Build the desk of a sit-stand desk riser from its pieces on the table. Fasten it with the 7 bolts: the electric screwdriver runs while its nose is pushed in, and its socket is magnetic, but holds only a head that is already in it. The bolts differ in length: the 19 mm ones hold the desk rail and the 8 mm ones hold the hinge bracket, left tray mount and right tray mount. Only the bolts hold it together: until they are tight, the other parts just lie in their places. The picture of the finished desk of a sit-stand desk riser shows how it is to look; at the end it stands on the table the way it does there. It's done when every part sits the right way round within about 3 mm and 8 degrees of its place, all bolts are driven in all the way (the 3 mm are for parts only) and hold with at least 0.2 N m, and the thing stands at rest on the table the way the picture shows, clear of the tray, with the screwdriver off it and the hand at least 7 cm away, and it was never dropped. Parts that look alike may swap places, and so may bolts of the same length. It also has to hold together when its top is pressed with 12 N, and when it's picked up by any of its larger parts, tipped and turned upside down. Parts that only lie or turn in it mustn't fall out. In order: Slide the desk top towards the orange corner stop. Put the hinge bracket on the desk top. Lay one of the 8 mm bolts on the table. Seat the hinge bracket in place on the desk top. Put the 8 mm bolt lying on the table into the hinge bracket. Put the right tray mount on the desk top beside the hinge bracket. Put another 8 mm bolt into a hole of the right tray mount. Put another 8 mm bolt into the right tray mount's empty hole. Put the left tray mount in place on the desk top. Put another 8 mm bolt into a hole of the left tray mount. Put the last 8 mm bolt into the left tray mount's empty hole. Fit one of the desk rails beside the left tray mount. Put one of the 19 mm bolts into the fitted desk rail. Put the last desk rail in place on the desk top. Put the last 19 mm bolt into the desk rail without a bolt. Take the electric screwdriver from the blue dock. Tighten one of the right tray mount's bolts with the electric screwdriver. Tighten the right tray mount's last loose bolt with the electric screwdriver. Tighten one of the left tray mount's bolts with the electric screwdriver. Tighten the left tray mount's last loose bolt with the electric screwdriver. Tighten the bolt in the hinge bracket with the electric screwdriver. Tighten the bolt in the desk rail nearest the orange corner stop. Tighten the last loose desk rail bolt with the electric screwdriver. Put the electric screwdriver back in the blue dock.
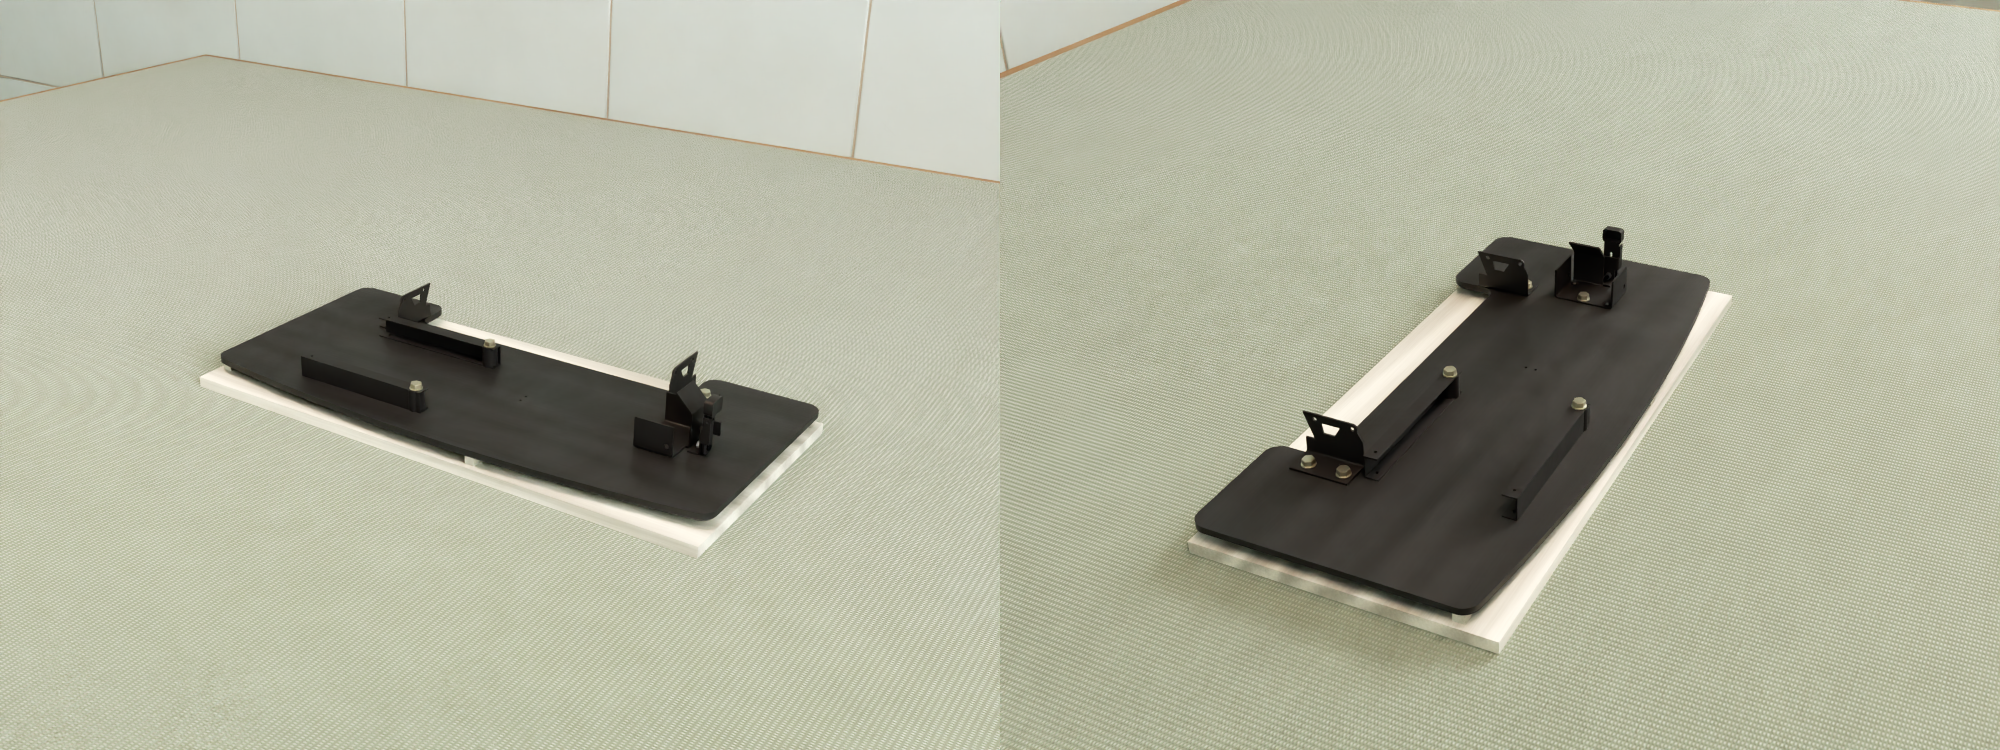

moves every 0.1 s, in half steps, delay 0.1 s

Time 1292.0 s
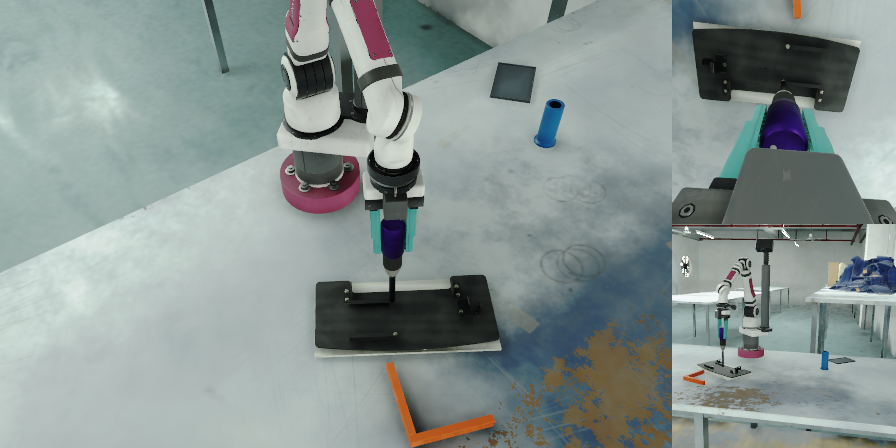C549 R512670381501600497400501498037

R506500501498500508500
R513502501500500512500
R519504499500500516500
R523504499499500518500
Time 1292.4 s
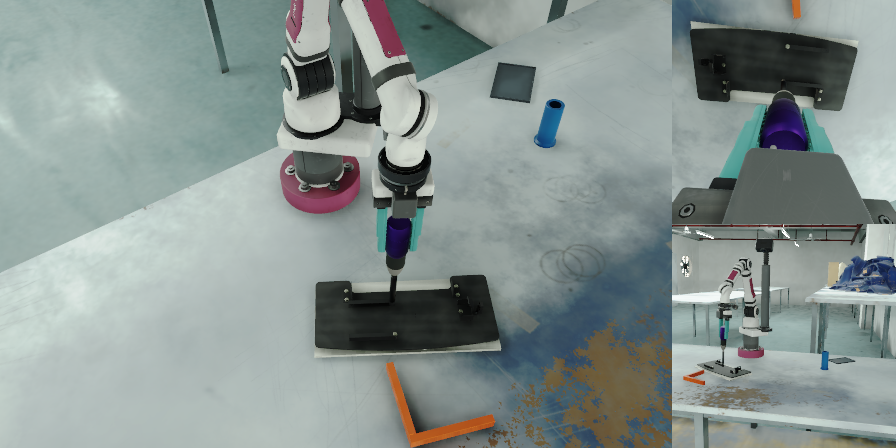C549 R515670381493600497400493498037

R525504500499500518500
R523506499499500518500
R523506499500500516500
R523506499500500516500
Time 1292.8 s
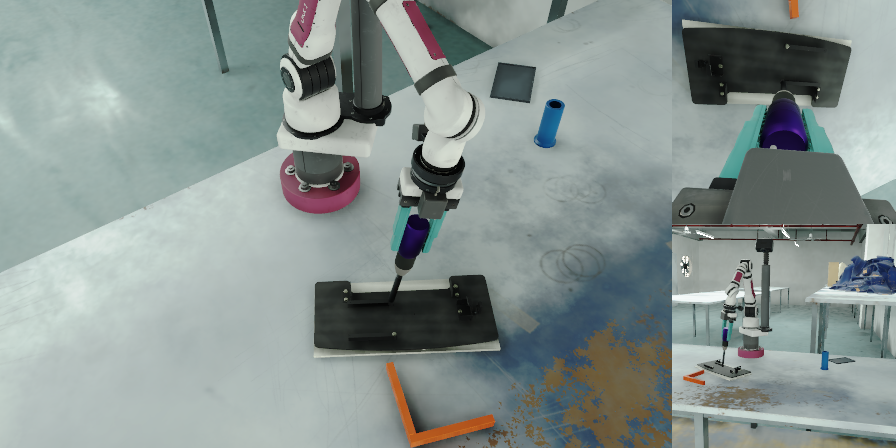C549 R520671381479598497402479499037

R525508500499500518500
R525508500500498516500
R522506501498498515500
R520506502500500512500
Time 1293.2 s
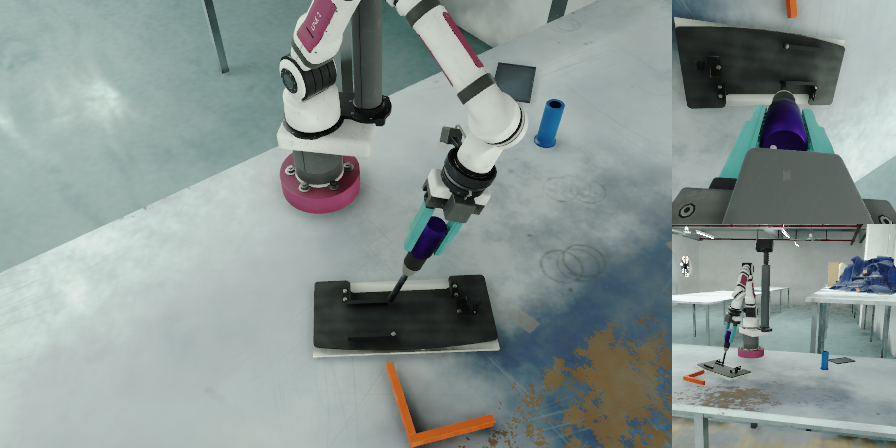C549 R524672381467594497406467498037

R516504500500500509500
R512502500500500504500
hold
R503498499
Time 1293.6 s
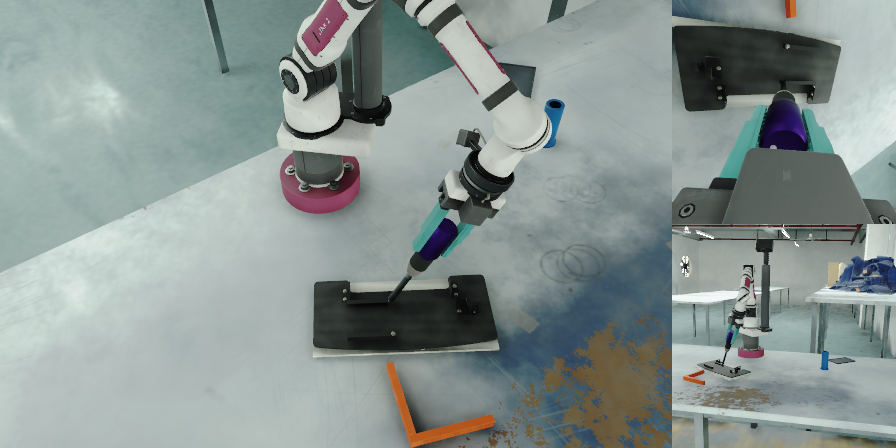C549 R527672381460592497408460498037

R500496500
R500492500
R500488500
R500478500
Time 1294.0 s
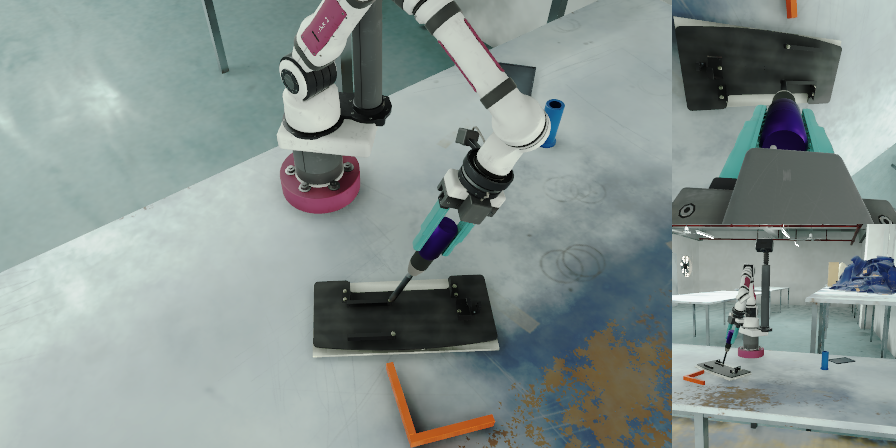C549 R527671381462592497408462498037

R500468500
R502466501
R502472501
R502484501
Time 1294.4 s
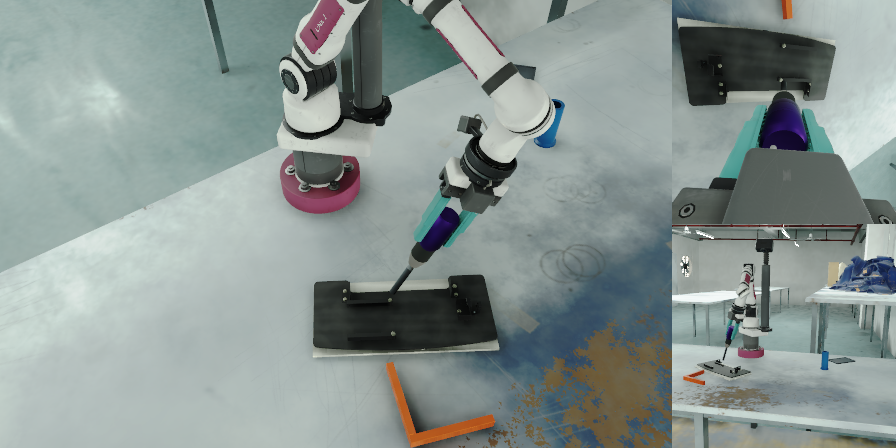C549 R527666381462592497408462498037

hold
R500498500
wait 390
R503492499
R506482501
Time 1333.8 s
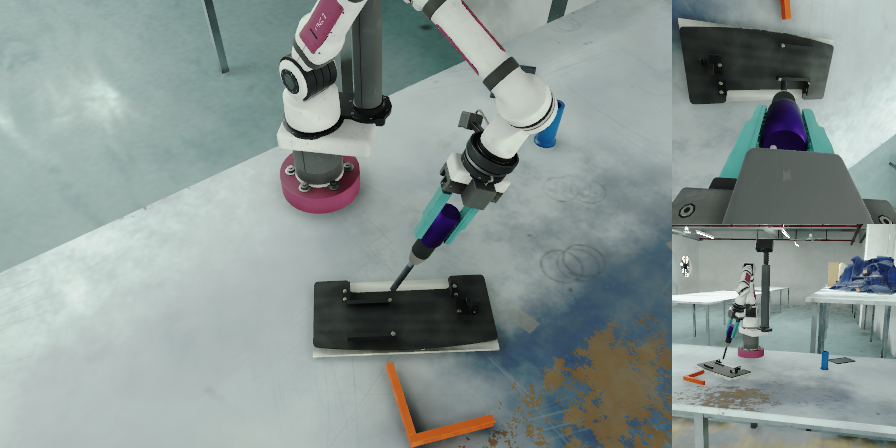C549 R527665381462592497408462498037

R520478505498502499500
R540484506495506497500
R558490512491508495500
R574490516490510494500
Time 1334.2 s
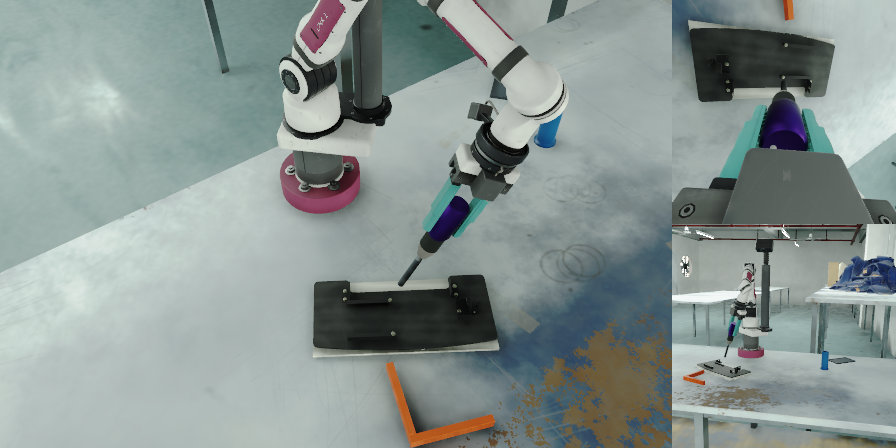C549 R533661382463593495407463502037

R583488524491510492500
R587486533490512490500
R587484542490512490500
R586482546492512491500
